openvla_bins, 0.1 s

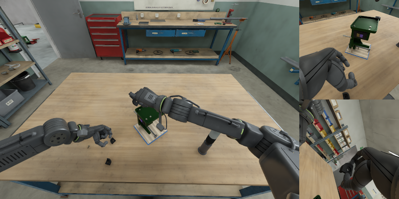R -60 5 509, -50 11 86, -71 -62 -33, 14, tips 14 21 90, 14 57 91, 5 37 54, -8 36 48, -18 35 44. L -178 183 517, 53 77 36, -19 52 -83, 9, tips 15 -24 90, 14 -55 92, 6 -36 62, -8 -34 56, -18 -33 50. Base. Camera 670, 0 -72 -69

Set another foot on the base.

127 130 134 117 136 128 0 128 128 128 128 128 128 128 128 128 128 128 128 128 128 128 123 138 136 137 120 138 29 128 128 128 128 128 128 128 128 128 128 128 128 128 128 128 128 128 128
